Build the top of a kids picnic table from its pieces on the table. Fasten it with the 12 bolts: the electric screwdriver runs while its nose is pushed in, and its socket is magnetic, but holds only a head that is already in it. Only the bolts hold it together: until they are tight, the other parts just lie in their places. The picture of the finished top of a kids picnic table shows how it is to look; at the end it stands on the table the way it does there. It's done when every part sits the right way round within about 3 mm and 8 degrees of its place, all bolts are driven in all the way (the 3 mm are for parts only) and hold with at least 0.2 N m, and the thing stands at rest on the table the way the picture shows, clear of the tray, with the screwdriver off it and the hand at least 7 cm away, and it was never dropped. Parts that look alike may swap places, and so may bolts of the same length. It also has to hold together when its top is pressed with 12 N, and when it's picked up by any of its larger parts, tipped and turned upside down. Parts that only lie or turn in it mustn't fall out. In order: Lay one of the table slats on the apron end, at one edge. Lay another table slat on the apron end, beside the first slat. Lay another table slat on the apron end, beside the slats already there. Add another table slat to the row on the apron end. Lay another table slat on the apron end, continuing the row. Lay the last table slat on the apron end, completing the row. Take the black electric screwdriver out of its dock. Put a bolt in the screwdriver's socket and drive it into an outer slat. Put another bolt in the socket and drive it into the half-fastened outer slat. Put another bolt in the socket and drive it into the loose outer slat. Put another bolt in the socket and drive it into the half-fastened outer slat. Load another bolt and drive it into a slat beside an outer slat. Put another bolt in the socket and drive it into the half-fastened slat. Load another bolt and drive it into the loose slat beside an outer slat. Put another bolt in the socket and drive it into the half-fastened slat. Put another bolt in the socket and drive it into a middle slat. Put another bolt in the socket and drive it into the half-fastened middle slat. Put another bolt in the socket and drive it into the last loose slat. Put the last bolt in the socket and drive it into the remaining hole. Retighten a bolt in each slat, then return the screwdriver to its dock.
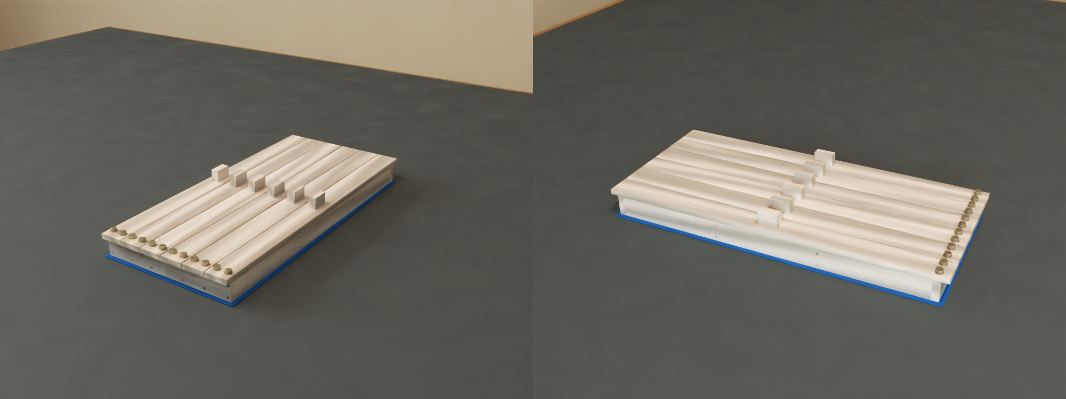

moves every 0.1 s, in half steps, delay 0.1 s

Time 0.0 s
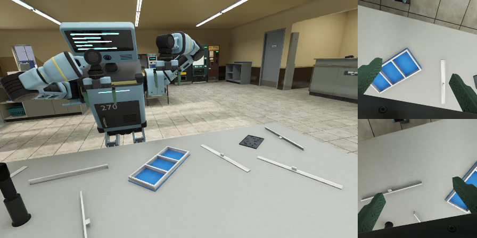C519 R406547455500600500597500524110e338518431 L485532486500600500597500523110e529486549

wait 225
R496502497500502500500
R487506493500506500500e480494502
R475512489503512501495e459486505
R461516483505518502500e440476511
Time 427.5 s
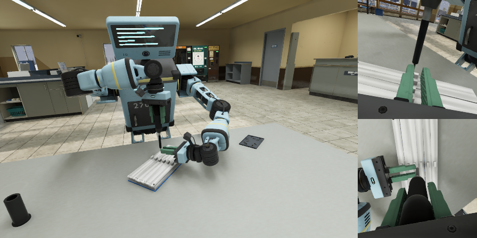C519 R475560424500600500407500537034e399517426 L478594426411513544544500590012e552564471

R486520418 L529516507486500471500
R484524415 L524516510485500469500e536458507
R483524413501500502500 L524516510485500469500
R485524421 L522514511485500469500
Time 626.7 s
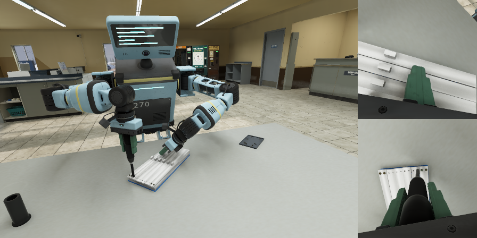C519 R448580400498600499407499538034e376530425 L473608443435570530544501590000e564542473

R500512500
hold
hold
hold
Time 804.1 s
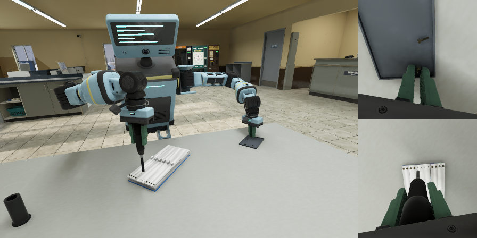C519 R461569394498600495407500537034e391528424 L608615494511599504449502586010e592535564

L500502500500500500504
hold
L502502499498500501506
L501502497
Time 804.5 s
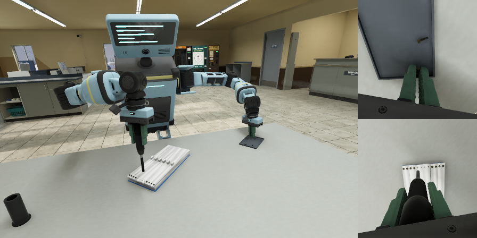C519 R461569394498600495407500537034e391528424 L608615494511599504449502586007e592535564

L498502497500500500500
L496502493
L494502490
L493502488
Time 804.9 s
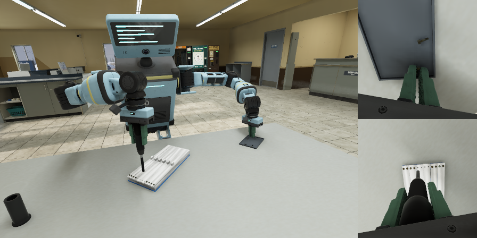C519 R461569394498600495407500537034e391528424 L608615493510599504449502586007e592535563

L495500491
L496500493500500500514
L497500495500500500503
hold
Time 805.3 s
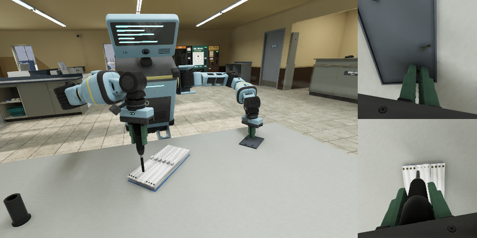C519 R461569394498600495407500537034e391528424 L607615491510599504449502586010e593534561

L501498502497500504500
L504496503497500506500
L505496504494500510500
L505494502491500512500
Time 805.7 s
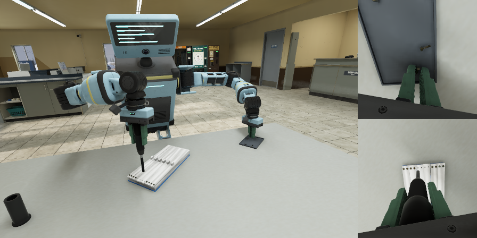C519 R461569394498600495407500537034e391528424 L607615491508600503449502586009e593534562

L505494502492500511500
L504496503495500507500
hold
hold
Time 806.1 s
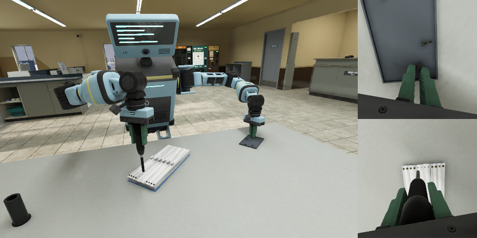C519 R461569394498600495407500537034e391528424 L608614491500600497449502586009e592535564

hold
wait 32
L501500502500498500505
L501500502500494500500
L501500502500488500500
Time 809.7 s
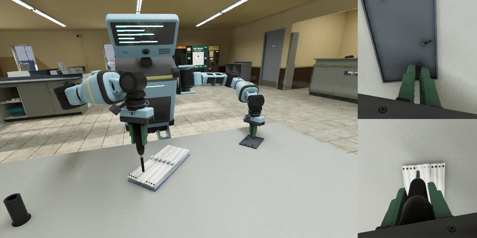C519 R461569394498600495407500537034e391528424 L608614491500600497449503586012e592535565

L501502502500482500500
L500504500500482500500e500506500
L502506499500488500500
L500506500500494500500
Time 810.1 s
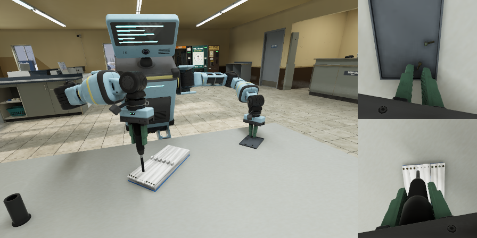C519 R461569394498600495407500537034e391528424 L608614492500600497439502579014e592535565

L500504500500498500503
L500506500
L500506500500500500495
hold
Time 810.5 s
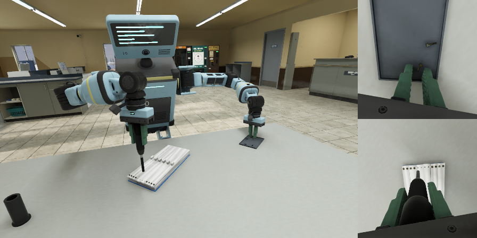C519 R461569394498600495407500537034e391528424 L608615492500600498437502578017e592536564

hold
L500504500500500500488
hold
hold
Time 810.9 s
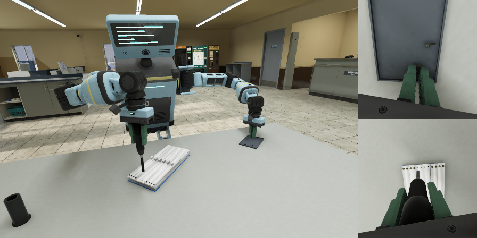C519 R460569394498600495407500537034e391529424 L608616492500600498437502578002e592535564

hold
hold
hold
hold
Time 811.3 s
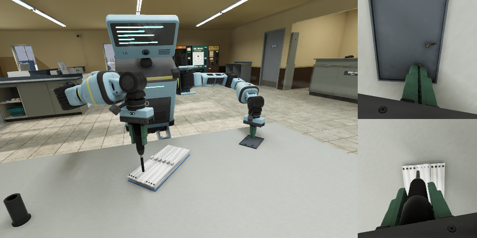C519 R460569394498600495407500537034e391529424 L608616492500600498437502578002e592535564

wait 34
L500498500
L500486500
L493470495498502501500
L479450487497508504500
L459444477495516507500
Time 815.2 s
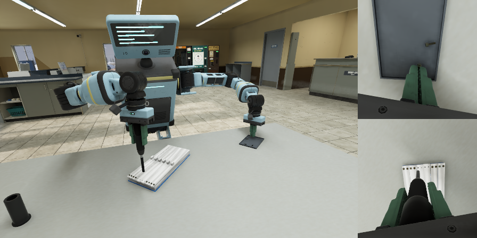C519 R461569394498600495407500537034e391529424 L608612491500600497438502578002e592535565

L438464464492526511500
L421484453493530516500
L413494448492532518500
L413496448492532518500
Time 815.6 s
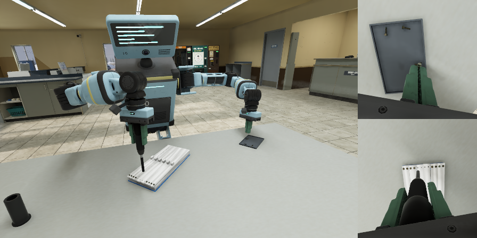C519 R461569394498600495407500537034e391528424 L595604484492599493452502587002e592534563

L414496450491532521500
L414494450492530523500
L412494449495528524500
L412494449495528524500
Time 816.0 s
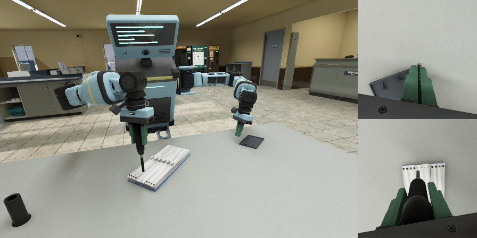C519 R461569394498600495407500537034e391528424 L576603473475596491473502596002e595533552

L413494452496528525500e505488428
L412494453497526527500
L412492453498524529500e498490419
L412494453501524530500
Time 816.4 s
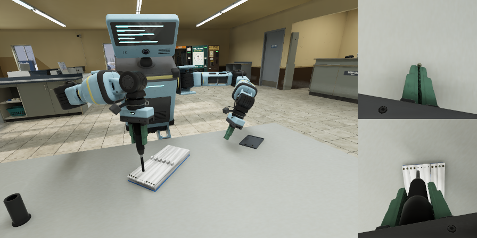C519 R461568394498600495407500537034e391528424 L557602462456590496494502600002e596531536

L412490451501524530500
L412492453502522531500
L414492454503520530500e477514414
L414492454504518532500
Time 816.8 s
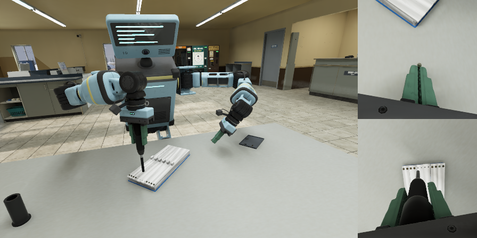C519 R461569394498600495407500537034e391528424 L538600451437578506511501599002e594532517

L415490456507518533500
R502496503 L417488455507516533500
R506494510 L418488457507516533500e452534419
R512488525 L419488458510514534500
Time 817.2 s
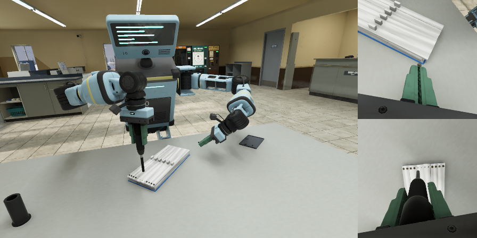C519 R461569394498600495407500537034e391528424 L519598441422560519525501597002e586538499

R520478544e505472502 L424490458511512533500
R527472560 L424490458512512534500
R533464571e515462503 L424488458512512534500
R535464579e522454506 L423490461513510532500e417548439
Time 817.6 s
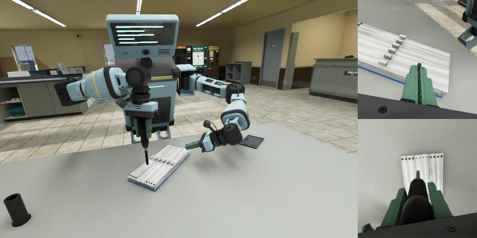C519 R465565402498600494407500537034e392524425 L502595432413537532535501594002e573547483

R536462581 L423488470514508529500
R538460580 L424486479509506525500
R532476574e530468508 L427504500510506517500
R525478557e520456512 L440502508506502510500
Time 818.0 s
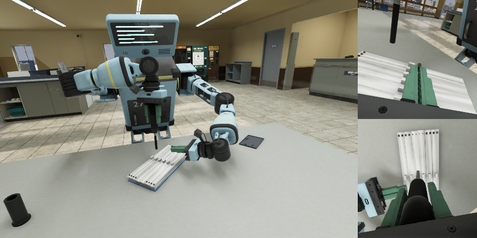C519 R472557420498600494407500537034e398517426 L486593425410513541541501591002e555557471

R515496535 L454502512
R507510517 L472504511
R502504503 L490498503
L498502501
